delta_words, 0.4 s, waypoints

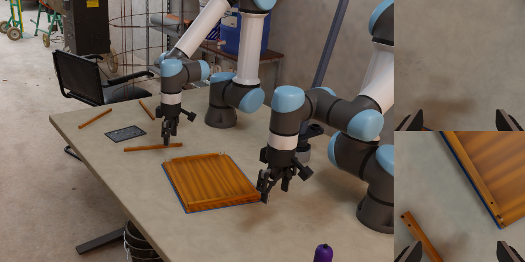R -72 710 1440, 0 100 0, -24 0 -97, 85. L 238 637 977, 0 100 0, -73 0 -69, 84. Camera 1547, 2 43 90, 100 -4 0

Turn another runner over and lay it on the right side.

R left 1 down 8 L right 0
